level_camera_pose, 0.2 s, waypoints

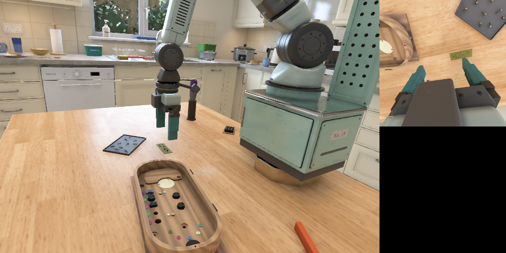R -57 267 683, 0 100 2, -45 -2 89, 94. Camera 370, 2 35 94, 100 -7 0
R486567421500600502455498589094

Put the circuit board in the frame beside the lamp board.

R484570432500600501453499588094
